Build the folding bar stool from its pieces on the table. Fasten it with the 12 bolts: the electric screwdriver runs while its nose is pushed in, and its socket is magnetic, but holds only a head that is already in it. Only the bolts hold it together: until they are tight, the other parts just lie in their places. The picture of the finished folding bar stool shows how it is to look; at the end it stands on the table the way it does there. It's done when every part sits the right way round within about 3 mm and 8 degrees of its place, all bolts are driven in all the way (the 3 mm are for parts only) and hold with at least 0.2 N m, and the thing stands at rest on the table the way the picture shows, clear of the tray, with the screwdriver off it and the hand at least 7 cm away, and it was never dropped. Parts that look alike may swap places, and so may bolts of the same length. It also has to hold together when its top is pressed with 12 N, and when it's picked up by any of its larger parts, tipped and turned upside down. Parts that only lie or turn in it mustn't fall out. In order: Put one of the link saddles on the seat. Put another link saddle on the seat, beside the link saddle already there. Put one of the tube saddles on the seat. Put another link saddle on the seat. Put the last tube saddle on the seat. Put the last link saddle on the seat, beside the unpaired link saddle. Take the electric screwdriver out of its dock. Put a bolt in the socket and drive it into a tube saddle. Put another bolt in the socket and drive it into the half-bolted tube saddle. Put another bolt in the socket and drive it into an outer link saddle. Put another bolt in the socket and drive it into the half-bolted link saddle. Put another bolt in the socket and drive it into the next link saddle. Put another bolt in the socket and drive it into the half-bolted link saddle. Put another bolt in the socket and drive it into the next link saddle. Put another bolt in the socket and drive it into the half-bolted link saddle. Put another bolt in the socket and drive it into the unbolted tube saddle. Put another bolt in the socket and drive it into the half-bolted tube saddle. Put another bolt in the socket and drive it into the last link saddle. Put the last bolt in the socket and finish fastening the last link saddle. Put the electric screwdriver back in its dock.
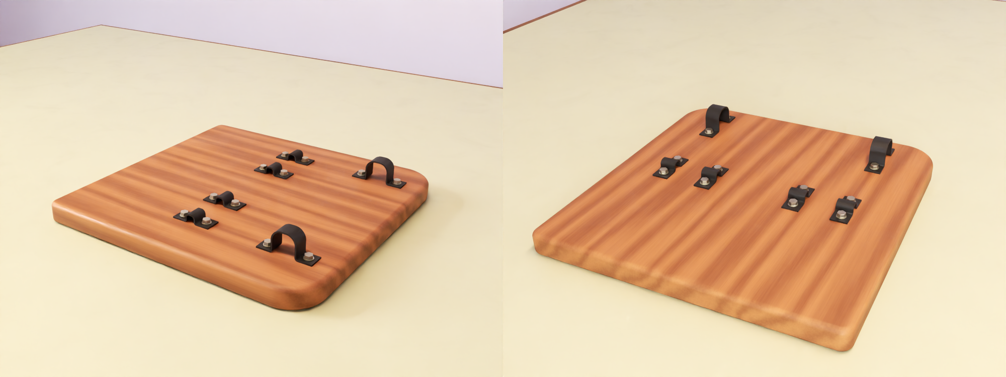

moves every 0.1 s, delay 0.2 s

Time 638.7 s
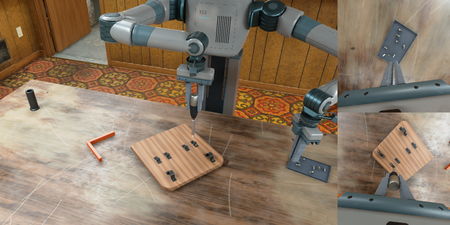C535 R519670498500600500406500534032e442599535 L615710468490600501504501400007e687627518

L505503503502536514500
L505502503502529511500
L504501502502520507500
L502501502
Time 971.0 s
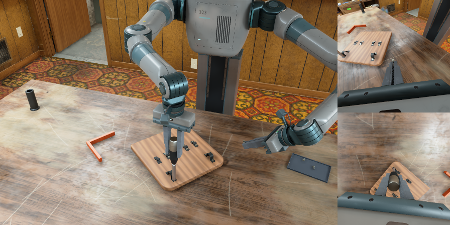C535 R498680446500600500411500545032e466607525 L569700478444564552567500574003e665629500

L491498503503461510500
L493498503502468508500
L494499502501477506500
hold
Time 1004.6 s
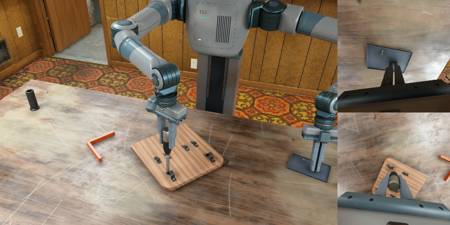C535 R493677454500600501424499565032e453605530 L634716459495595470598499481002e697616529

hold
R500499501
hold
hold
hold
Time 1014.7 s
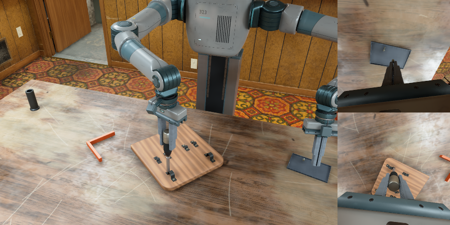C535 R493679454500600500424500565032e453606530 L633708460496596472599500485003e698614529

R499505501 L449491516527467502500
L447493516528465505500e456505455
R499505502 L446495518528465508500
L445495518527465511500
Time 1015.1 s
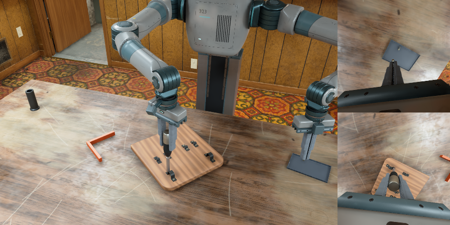C535 R493679454500600501424499565032e454606529 L620703463501600494599500512003e687614515

R499505502 L444496519526465513500
R499505502 L444495519524464515500
R499505501 L443495519523464518500
L443495519521464520500
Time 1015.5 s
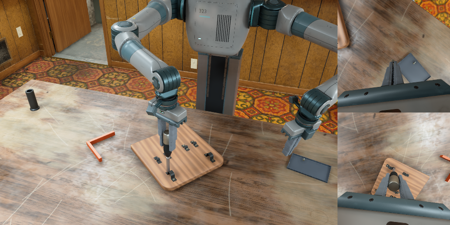C535 R493680454500600501424500565032e454606529 L604701468489597521588500547003e677616506

L442495518519464522500e507517508
L443496517517464524500
L446496514515464525500
R499504502 L450497512512464527500
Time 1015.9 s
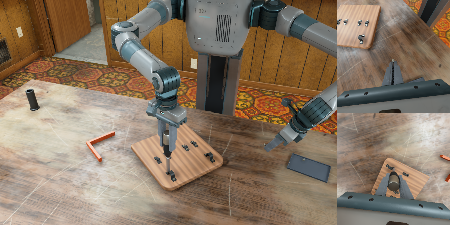C535 R493680454500600501424499565032e454606529 L589701474466588533568499573003e676622506

L457498508509465527500
L464498506507468526500
L473498503504473521500
L482499502502481515500
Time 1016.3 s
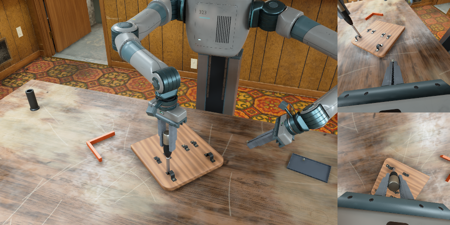C535 R493680454500600501424499565032e454607529 L573700478434570527537499593003e681627512

L489499501
L494499501500494504500
hold
hold
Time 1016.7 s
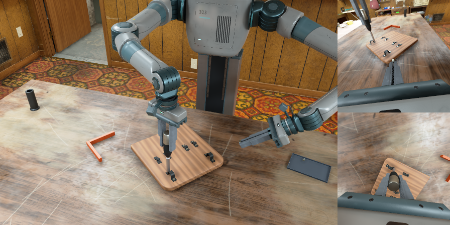C535 R493680454500600500424500565032e454607529 L564700479415552509510499599003e686632519

hold
hold
hold
hold
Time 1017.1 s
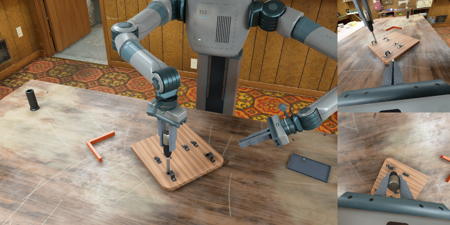C535 R493680454500600500424500565032e454607529 L563700479414551507508499600003e686633519

hold
hold
hold
hold
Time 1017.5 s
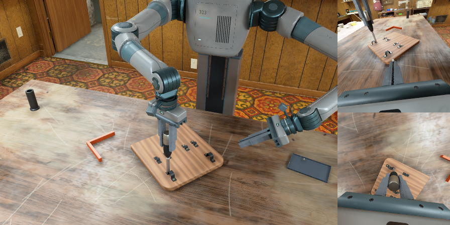C535 R493680454500600501424500565032e454607529 L564700479414551507508499600003e686633519

hold
hold
hold
hold
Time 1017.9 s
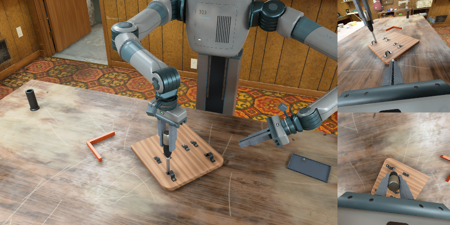C535 R493680454500600501424500565032e454607529 L564700479414551507508499600003e686633519

hold
hold
hold
hold
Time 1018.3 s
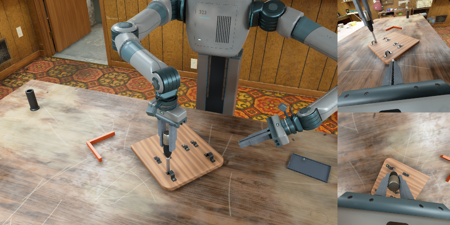C535 R493680454500600501424500565032e454607529 L564700479414551507508499600003e686633519

hold
hold
hold
hold
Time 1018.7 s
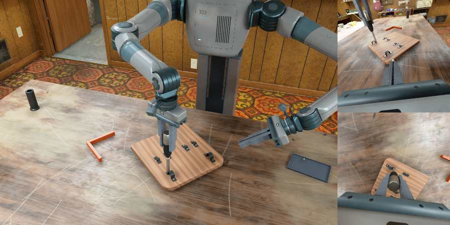C535 R493680454500600501424500565032e454607529 L564700479414551507508499600003e686633519

hold
hold
hold
hold
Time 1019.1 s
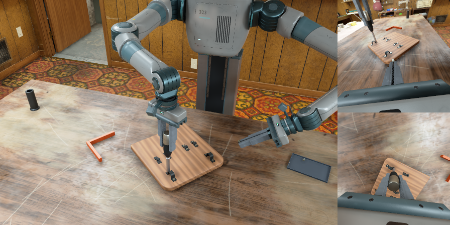C535 R493680454500600501424500565032e454607529 L564700479414551507508499600003e686633519

hold
hold
hold
hold
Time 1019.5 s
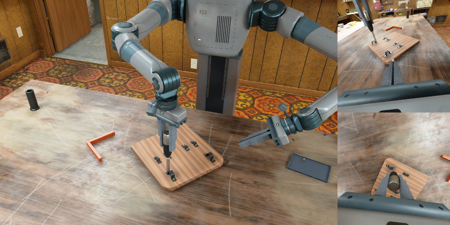C535 R493680454500600501424500565032e454607529 L564700479414551507508499600003e686633519

hold
hold
R499501501
R500498501
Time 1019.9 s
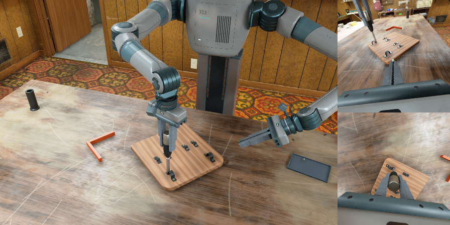C535 R493680454500600501424500565032e454607529 L564700479414551507508499600003e686633519

R499491501
R499484502
R499476502
R499467502
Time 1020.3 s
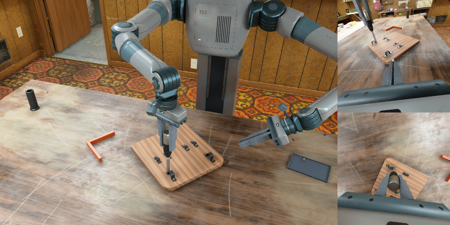C535 R493679454500600501424499565032e454606529 L563700479414551507508499600003e686633519

R500467502
R500473502
R499481502
hold
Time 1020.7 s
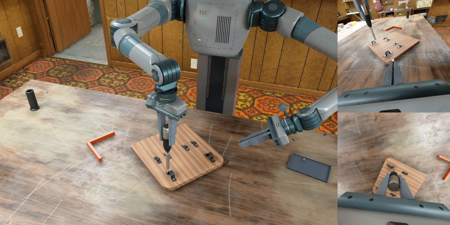C535 R493672454500600500424500566032e453602530 L563700479414551507508499600003e686632519

hold
hold
hold
R500498501
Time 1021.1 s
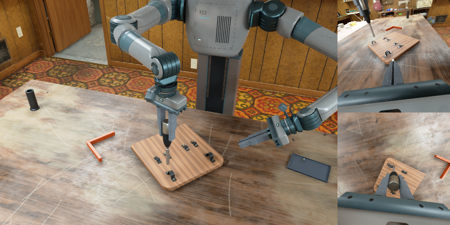C535 R493668454500600501424500566032e453600530 L564700479414551507508499600003e686633519

hold
hold
hold
hold
hold
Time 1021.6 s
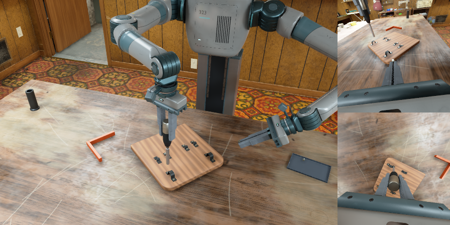C535 R493668454500600501424500565032e453600530 L563700479414551507508499600003e686633519

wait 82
R501498503
R509496506
R520493510500501500500
R536490515500502500500
R550487521
R560485524500503500500 L500499501
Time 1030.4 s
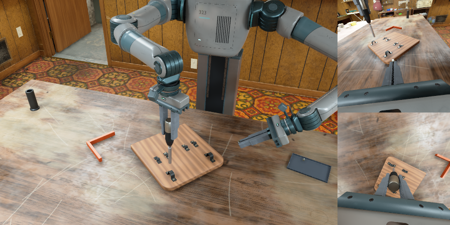C535 R496667455500600501425500566032e454599530 L563700479414551507508499600003e686633519

R566483526500503500500
R567483527500503500500
R567483528500503500500
R567484528500504499500
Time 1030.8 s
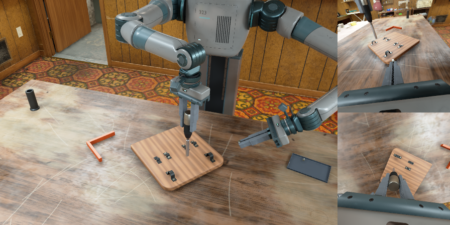C535 R514663461499600500427499568032e459597528 L564700479414551507508499600003e686633519

R567484527
R568484527500504499500
R567484527
R564487526500503500500
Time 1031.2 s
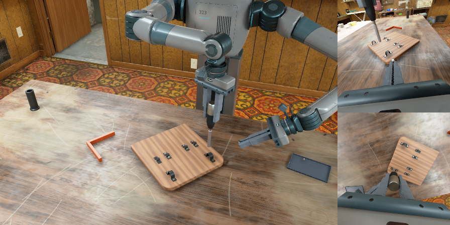C535 R534659469500600500429500571032e468593525 L564700479414551507508499600003e686633519

R559490525500503500500
R549497520500503500500
R539503516
R527507512
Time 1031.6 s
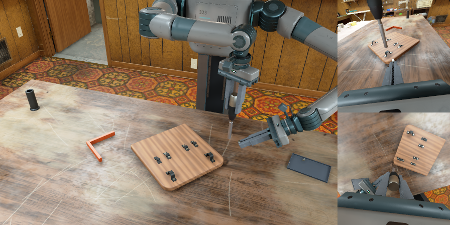C535 R552656475500600500431499573032e481591523 L564700479414551507508499600003e686633519

R517508508
R509505505
hold
hold
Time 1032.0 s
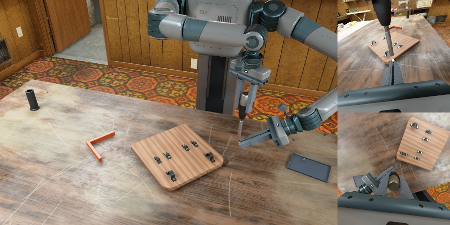C535 R562658479500600501433499574032e489591522 L564700479414551507508499600003e686633519

hold
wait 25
R499502501
R499507501
R499510500
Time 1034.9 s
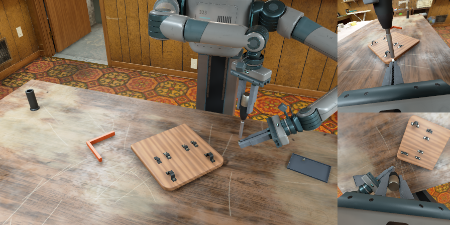C535 R563658479500600501433499574032e489592522 L564700479414551507508499600003e686633519

R499509501
R500506501
R500503502
R499501502
